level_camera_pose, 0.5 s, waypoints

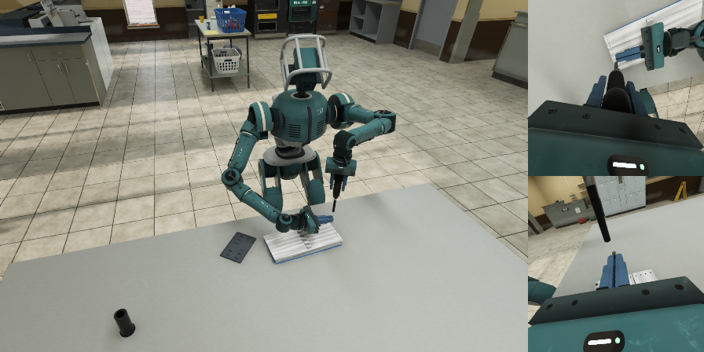R 279 903 984, 95 14 28, 28 0 -96, 2. L 291 739 992, 0 100 0, -97 0 24, 35. Base. Camera 999, 0 57 82, 100 0 0
R570726496595514528528500404002 L573685498500600500403500524035 B500500500

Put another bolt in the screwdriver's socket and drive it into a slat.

R570726496595514528528500404000 L572689497500600500403500524000
